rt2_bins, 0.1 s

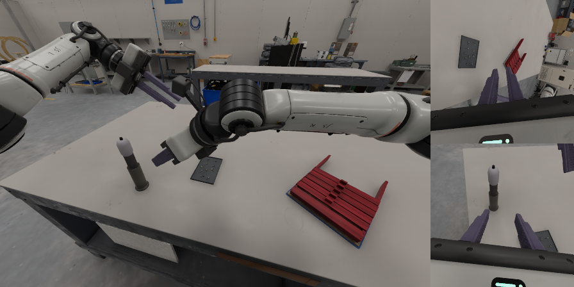R 457 142 193, 38 65 -66, 85 -52 -3, 62. L 605 150 288, -2 -79 -62, 20 -61 77, 19. Base. Camera 158 3 441, 82 3 -57, 4 -100 0

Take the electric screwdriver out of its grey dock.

0 130 146 127 132 123 130 132 128 128 128 128 128 128 218 128 128 128
